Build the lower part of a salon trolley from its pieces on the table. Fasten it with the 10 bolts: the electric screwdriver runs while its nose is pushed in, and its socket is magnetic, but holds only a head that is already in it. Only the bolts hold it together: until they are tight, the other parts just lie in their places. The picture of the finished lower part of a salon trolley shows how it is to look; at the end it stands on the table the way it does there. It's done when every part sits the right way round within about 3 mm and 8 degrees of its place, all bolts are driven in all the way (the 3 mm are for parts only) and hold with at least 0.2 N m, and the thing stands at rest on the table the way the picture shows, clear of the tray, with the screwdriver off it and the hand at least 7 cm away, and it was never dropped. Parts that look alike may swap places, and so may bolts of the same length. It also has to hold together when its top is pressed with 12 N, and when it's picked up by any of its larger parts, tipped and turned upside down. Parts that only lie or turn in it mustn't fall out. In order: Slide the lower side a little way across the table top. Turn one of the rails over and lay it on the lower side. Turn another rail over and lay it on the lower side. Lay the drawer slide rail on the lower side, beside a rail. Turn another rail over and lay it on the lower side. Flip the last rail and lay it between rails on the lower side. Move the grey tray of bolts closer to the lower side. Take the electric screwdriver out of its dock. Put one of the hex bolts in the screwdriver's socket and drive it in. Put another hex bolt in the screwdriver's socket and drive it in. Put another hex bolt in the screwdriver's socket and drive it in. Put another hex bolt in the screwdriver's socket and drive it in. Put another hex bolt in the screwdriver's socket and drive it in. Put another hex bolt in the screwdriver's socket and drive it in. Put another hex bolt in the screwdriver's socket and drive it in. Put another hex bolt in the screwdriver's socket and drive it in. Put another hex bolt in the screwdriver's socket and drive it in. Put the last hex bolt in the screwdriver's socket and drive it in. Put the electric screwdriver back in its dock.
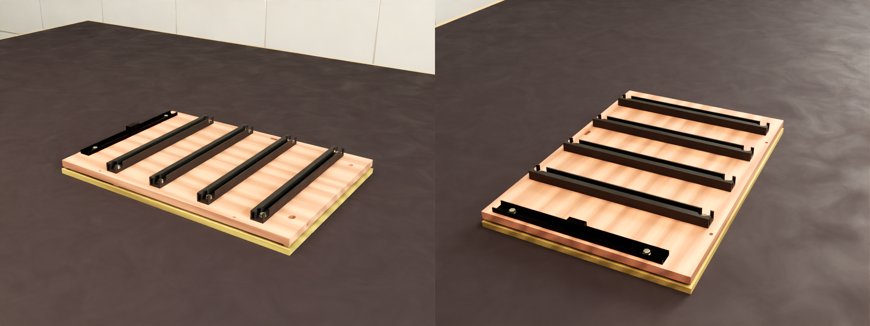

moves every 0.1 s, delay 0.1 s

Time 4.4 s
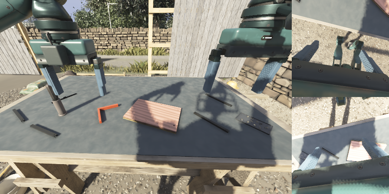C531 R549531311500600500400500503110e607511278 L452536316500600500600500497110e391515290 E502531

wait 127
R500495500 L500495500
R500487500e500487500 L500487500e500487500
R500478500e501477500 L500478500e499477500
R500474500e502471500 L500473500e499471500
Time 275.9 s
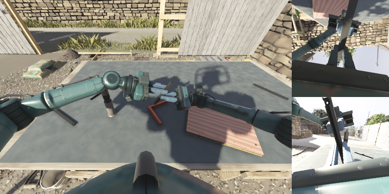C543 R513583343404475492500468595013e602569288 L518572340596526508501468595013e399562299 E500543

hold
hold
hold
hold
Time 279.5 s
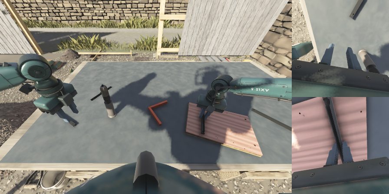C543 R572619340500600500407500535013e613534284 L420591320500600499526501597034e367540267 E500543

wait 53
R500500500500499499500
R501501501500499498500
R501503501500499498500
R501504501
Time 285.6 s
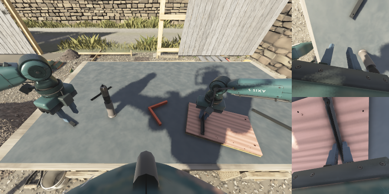C543 R572621340502600500406502534013e612535286 L420591320500600499526501597034e367540267 E500543

R500504500
hold
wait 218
R500504500500500500521 L499501501
L496503503500501500500
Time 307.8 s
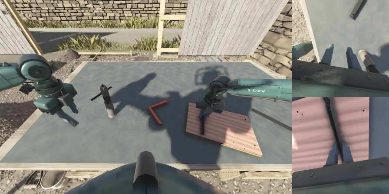C543 R572621340502600500406502535013e612535286 L420591320500600499526501597034e368540267 E500543

L491506506500503500500
L484511510500505500500
L477517514500506500500
R500503500 L471521518500508500500
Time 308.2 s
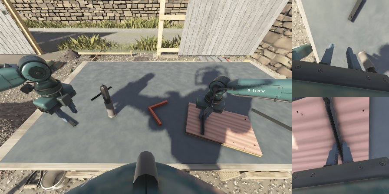C543 R572621340502600500406502535014e612535286 L417594322500600499530501595034e367540266 E500543

R498500501 L467522520501509500500
R498494501 L466523521501510500500
R498486500 L467523520500510500500
R500477498 L470524519500509500500
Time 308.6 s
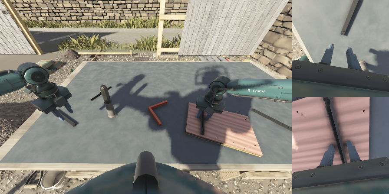C543 R572621340502600500406502534034e612535286 L404603330500600499542501591034e367542265 E500543

R500471495 L474524516501507501500
R501467488 L482522511501505501500
R501465480 L489518507501503500500
R502466472500500501500 L495513503
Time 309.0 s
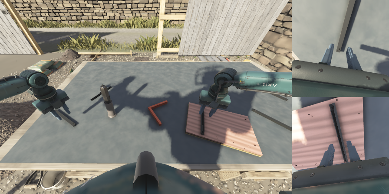C543 R572608336502600500406502535034e617530279 L393613337500600499552501586034e368546267 E500543

R501468467 L498508501
R501472467499500501500e514494472 L500504500
R501477472499500501500 Le501497502
R501484480e508498483
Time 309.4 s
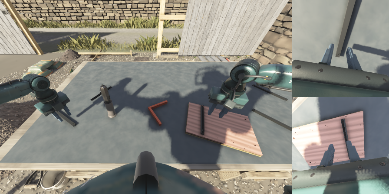C543 R573594324501600501406500534034e623526268 L392616337500600500552500585034e368546268 E500543

R501490488
R500498494
hold
L500500500
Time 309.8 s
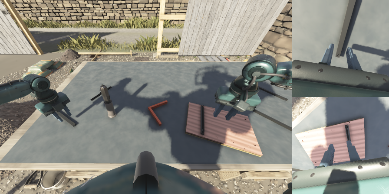C543 R573591319500600500406500534034e624528265 L392616337500600500552500585034e368546267 E500543

hold
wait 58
L500501500
L500503500
L500508500
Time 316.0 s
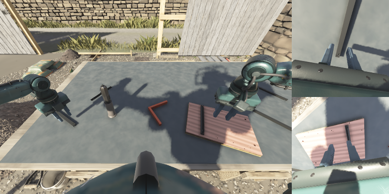C543 R573591319500600500406500534034e624528265 L392617337500600500552500585034e368547268 E500543

L500512500
L500515501e502501504
L500516500
L500514500
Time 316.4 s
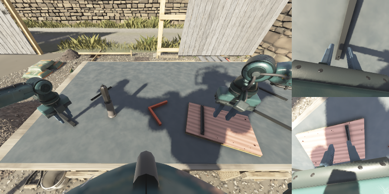C543 R573591319500600500406500534034e624528265 L392622337500600500552500585034e369548269 E500543

L500510499
L500506500
hold
L500501500
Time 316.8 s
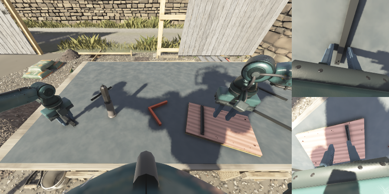C543 R573592319500600500406500534034e624528265 L392626337500600500552500585034e369549269 E500543

L500501500499500500466
hold
hold
hold
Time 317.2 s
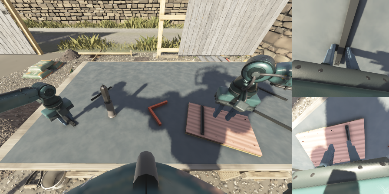C543 R573592319500600500406500534034e624528265 L392626337500600499552501585018e369549270 E500543

hold
hold
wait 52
R498499500499501502500 L500497501
R495497501497502504500 L500493501
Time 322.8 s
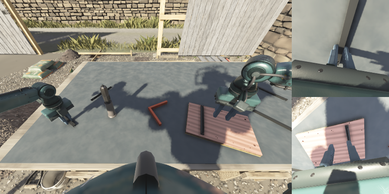C543 R573591319500600500406500535034e624528265 L392626337500600499552501585013e369549270 E500543

R490495502494504507500 L501485500
R484493502492505511500 L503477499500500499500
R479490503489507515500 L510471499499499497500
R475487504487509517500 L519468499498497494500
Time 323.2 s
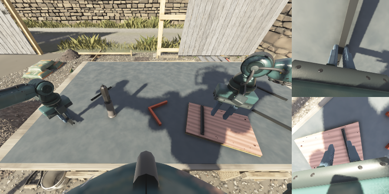C543 R569590320490599493408494539034e623527267 L392620337501600499552500585013e369547269 E500543

R473486504486510518500 L530467499498496490500
R473485504486510518500 L539468498497495487500
R473484504486509519500 L545469497496494485500
R473484505486509519500 L547469498496494484500e503494507
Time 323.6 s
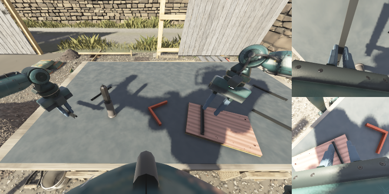C543 R557583322460589475420479556034e620528274 L406605336516599496546496589013e369545270 E500543

R474485505487510519500 L546468498496494484500
R474485505486510518500 L545467498496494484500
R474484506486510519500 L546468498496493484500
R474483507486509519500 L545469499496493485500
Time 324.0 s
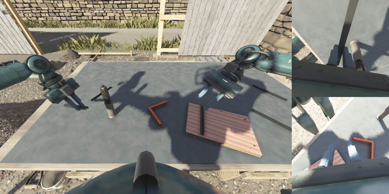C543 R547577323438571468433473569034e619531277 L423594336535593493538492592013e370543272 E500543

R475482507486510519500e496507507 L545469499496494485500
R474482507486510518500 L545468499497494484500e504496508
R475482507486510518500 L545467499497493484500
R476482507486509519500 L544466499497493485500
